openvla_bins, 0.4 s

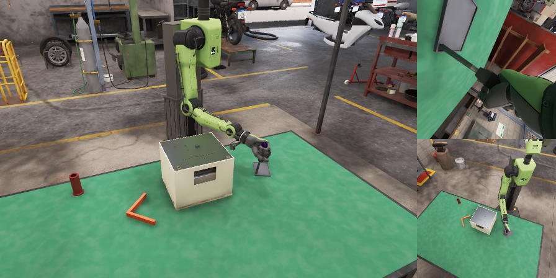R 259 92 1273, 19 62 -76, 97 2 26, 0, tips 35 64 102, 20 38 67, 6 37 67, -9 34 61. Base. Camera 846, 1 -87 -49

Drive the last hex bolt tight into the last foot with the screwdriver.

127 128 129 128 128 128 0 128 128 128 128 128 128 128 128 128 128 128 128 128 128 128
